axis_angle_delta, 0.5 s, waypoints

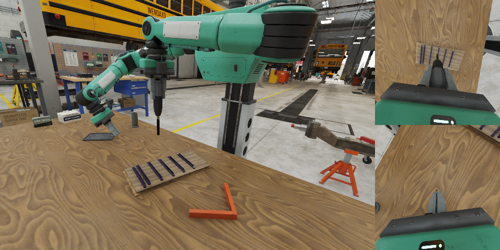R 509 -350 831, -39 36 -85, 78 61 -10, 2. L 484 -62 1052, 0 0 -100, -96 28 0, 30. Base. Camera 887 406 1155, -74 -59 -33, -64 77 4

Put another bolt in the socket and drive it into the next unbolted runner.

right position: -1.1 19.9 1.8; rotation: 0.78 0.60 0.15 35.4; gripper: 0.0
left position: 0.0 0.0 0.1; gripper: 2.0
base: 0.0 0.0 0.0
